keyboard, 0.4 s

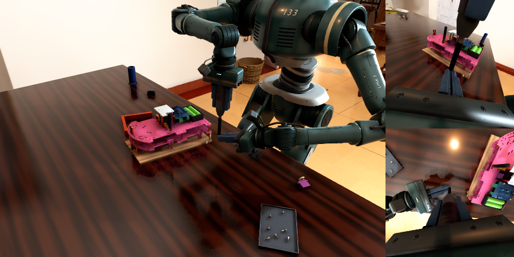R 88 416 845, -1 100 0, -85 -1 52, 31. L 97 534 836, -81 32 50, 53 0 85, 2. Base. Camera 634, 0 51 86, 100 0 0

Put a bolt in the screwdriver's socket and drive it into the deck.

R> r4 x31 L> x1
